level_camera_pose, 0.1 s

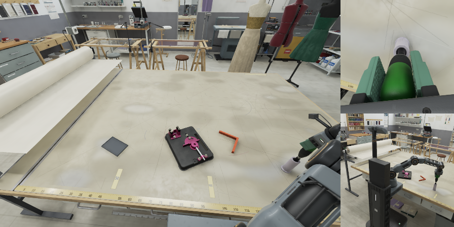R 653 525 398, -13 94 30, 92 0 39, 36. Base. Camera 1502, 0 64 77, 100 0 0
R663631350487594530592500539036 B500500500

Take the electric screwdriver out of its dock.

R663617350487594530592500539027
